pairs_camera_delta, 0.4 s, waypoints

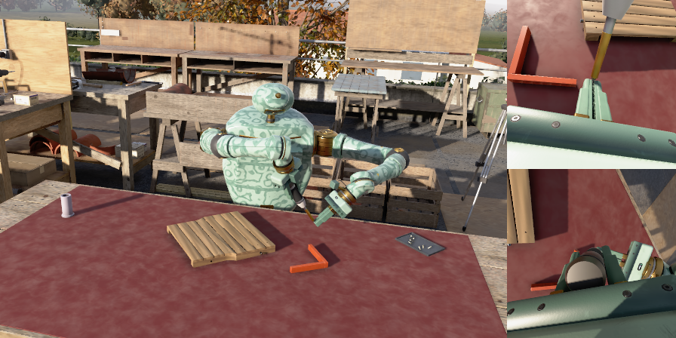R 137 79 1644, 28 70 66, 62 -66 43, 32. L 229 188 1699, -74 67 9, -19 -33 92, 2. Base. Camera 826, 3 -94 -33

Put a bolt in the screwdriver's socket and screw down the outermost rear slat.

R: position x=-2 y=-2 z=-1 rotation rx=+0.2 ry=+0.0 rz=+0.0 grip=-32 | L: position x=+0 y=+0 z=+0 rotation rx=+0.0 ry=+0.0 rz=+0.0 grip=-2
